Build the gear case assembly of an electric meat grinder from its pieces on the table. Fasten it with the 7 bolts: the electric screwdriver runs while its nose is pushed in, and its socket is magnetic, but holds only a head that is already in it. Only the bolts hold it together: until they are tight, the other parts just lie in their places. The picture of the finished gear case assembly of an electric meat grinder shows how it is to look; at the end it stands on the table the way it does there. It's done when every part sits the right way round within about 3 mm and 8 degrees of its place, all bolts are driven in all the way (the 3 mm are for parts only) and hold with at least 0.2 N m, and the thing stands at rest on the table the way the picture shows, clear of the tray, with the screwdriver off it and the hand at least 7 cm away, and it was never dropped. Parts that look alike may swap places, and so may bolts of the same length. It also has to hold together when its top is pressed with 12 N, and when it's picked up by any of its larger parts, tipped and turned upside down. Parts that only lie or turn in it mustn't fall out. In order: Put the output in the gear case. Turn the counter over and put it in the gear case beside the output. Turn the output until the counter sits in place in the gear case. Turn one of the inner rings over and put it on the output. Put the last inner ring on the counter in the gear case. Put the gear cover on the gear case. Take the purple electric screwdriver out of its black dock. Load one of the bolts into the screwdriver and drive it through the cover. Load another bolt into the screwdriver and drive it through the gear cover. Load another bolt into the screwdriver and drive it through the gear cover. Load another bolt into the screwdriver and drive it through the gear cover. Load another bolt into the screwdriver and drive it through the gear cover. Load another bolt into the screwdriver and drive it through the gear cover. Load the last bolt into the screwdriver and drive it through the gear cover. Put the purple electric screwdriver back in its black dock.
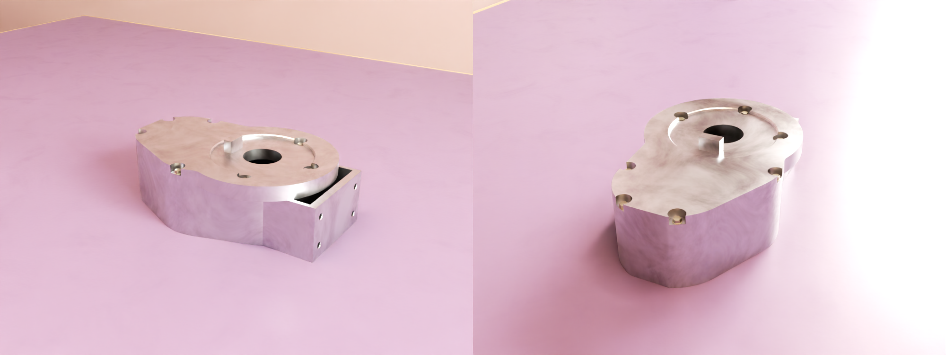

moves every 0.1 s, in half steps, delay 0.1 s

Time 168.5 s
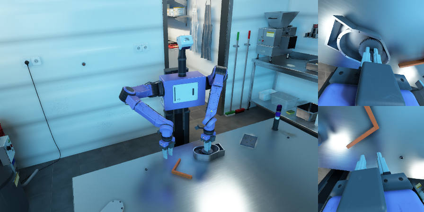C526 R503723528500600501426501433035e443631574 L569727545498600498421497439011e596611598

L498498501500504500500
L498498501500510500500
hold
L500498500
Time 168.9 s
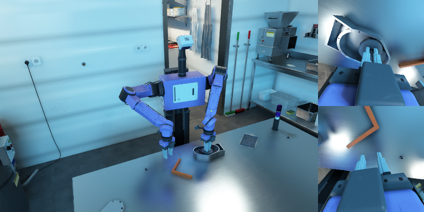C526 R503723528500600501426501433035e443631574 L569728545498600498419497441011e596611598

L500498500501494502500
L500498500501488502500
L499498503500484500500
L499498503500490500500
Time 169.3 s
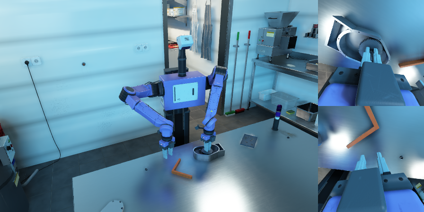C526 R503723528500600501426501433035e443631574 L569728545497600498422497438011e596611598

L498498501500502500500
L498498501500512500500
L500500500500520500500
hold
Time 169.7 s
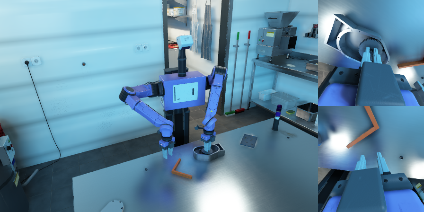C526 R503723528500600501426501433035e443631574 L569728545498600498421497439011e596611598

L500504500500502500500
L500504500500492500500
hold
hold
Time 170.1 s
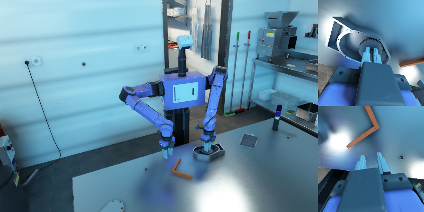C526 R503722528500600501426501433035e443631574 L569728545498600498420497440011e596611598

hold
R500500500
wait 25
L501502502
L501500502
L501496502502496499500
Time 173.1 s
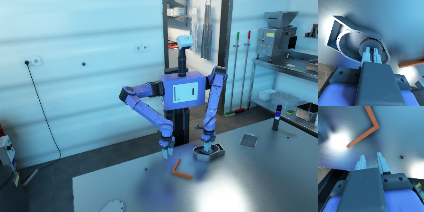C526 R503723528500600501426501433035e443631574 L569728545497600498420497440011e596611598

L501492502502492499500
L503490503502476499500
L506488506500458500500
L506490506500476500500e500492506
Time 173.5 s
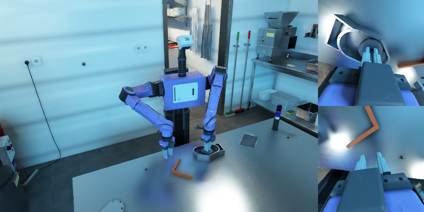C526 R503723528500600501426501433035e443631574 L570727545498600499426498433011e594610599

L504494505500518500500
L503496503500562500500
L501498502501590502500
L501496502501602502500
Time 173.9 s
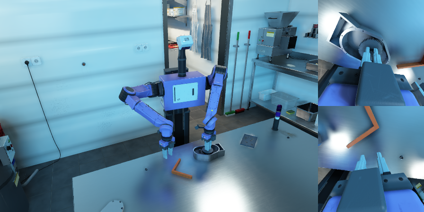C526 R503723528500600501426501433035e443631574 L570727546498600499418497443011e599611598

L500496500501608502500
L500496500500608500500e552524490
L500498500500608500500
L500496500500598500500
